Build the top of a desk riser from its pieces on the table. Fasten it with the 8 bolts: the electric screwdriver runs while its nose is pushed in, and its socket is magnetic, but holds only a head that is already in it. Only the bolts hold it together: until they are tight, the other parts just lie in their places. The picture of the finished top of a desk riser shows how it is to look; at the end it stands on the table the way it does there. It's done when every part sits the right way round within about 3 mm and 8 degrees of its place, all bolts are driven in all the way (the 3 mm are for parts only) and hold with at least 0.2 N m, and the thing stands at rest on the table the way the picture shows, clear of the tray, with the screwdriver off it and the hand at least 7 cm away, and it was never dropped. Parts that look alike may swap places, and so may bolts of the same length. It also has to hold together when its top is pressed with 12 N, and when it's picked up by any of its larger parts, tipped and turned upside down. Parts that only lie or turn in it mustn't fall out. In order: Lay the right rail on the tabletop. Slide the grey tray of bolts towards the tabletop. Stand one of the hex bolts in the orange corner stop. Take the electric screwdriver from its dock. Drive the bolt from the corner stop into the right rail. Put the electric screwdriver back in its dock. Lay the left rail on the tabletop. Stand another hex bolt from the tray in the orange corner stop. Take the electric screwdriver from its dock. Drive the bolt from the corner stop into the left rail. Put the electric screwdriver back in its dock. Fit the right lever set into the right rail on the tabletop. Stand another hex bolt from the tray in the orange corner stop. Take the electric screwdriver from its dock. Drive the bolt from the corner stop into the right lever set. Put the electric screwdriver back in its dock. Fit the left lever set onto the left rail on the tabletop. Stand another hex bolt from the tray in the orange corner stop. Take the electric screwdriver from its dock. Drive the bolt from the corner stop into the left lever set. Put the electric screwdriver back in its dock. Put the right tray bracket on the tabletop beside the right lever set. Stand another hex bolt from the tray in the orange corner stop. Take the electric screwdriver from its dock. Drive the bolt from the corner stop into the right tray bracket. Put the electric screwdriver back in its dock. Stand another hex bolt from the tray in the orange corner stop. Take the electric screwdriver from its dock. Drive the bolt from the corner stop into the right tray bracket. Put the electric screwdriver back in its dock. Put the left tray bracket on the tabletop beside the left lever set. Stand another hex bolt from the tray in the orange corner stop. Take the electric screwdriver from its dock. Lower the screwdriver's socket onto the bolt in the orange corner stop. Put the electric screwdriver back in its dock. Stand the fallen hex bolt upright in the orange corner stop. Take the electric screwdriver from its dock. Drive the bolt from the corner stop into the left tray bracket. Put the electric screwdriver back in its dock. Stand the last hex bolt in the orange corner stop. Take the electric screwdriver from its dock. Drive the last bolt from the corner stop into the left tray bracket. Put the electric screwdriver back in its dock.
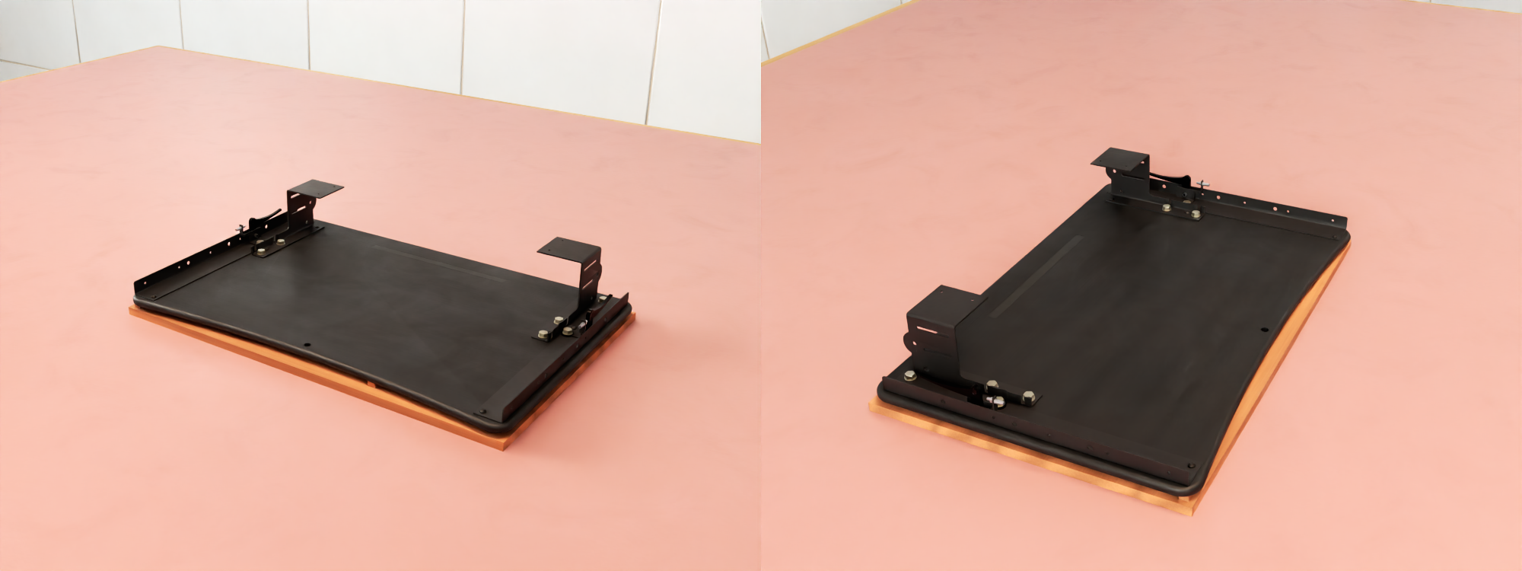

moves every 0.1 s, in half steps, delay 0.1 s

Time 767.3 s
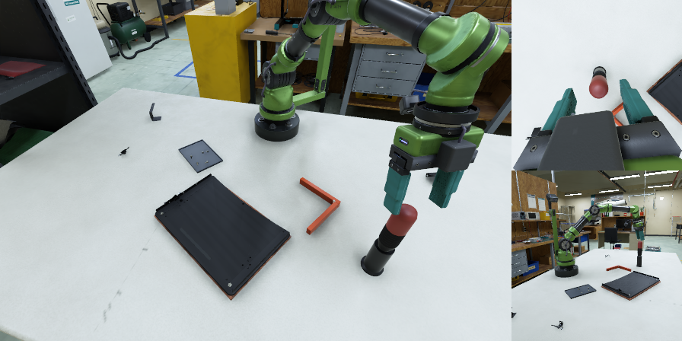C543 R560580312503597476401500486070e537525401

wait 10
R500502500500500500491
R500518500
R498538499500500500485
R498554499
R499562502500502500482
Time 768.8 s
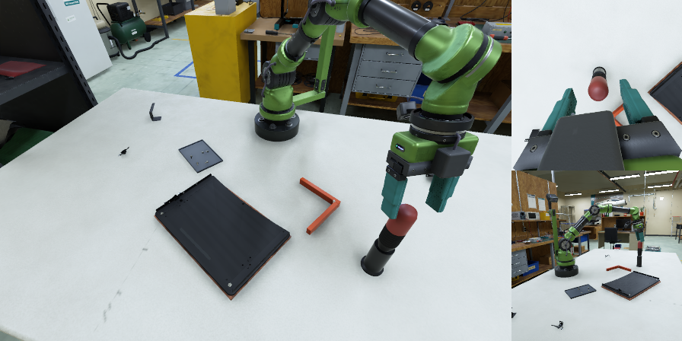C543 R560584312503597476401500486070e537525401

R499558502
R500550500501500498497
R500538500
R500526500500500500496
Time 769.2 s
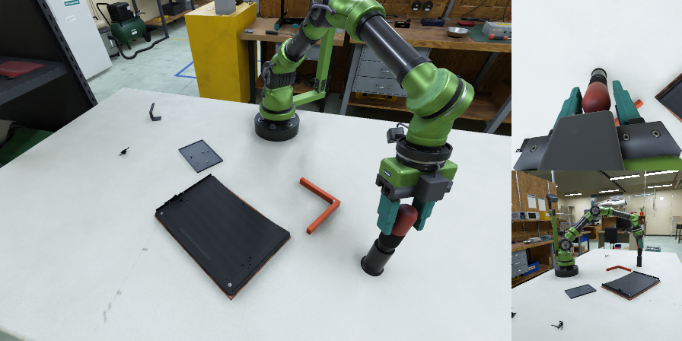C543 R560597312503597476401500487049e537527400

R500512500
R500504500500500500460
R500500500500500500460
R500498500500500500490
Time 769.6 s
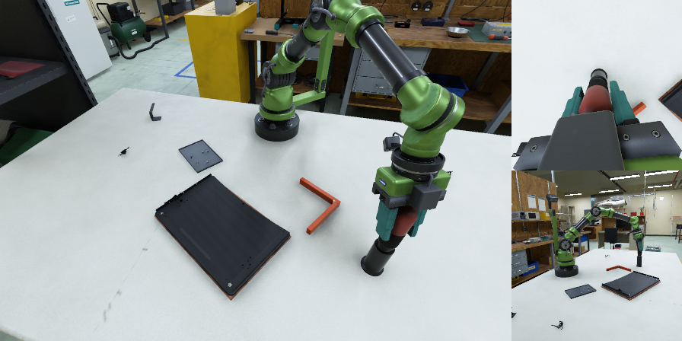C543 R560600312503597476401500487041e537527399

R500496500500500500490
R500490500500500500490
R500474500
R500456500
R500440500
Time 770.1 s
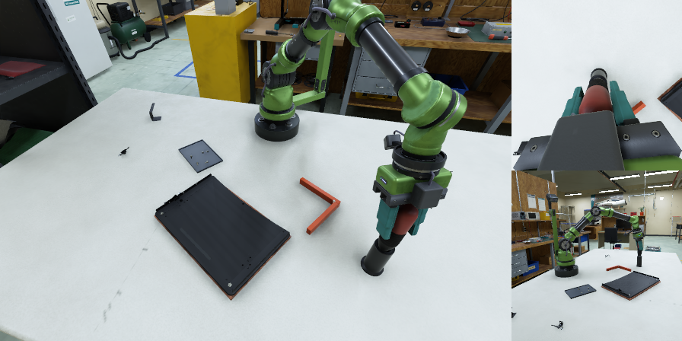C543 R560598312503597476401500487041e537527399

R500430500
R500430500
R500436500
R501450498
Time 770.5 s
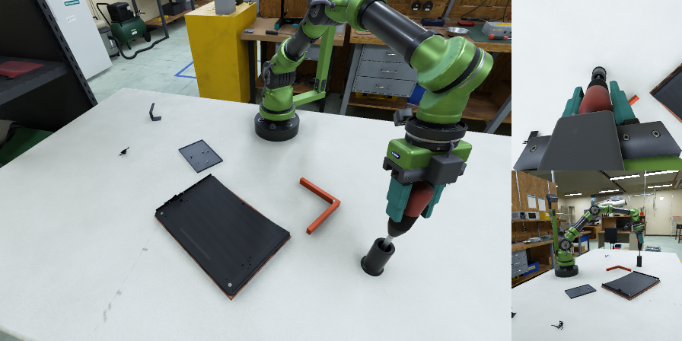C543 R560584312503597476401500487041e537525401

R501464498
R498482499
R500492500
hold
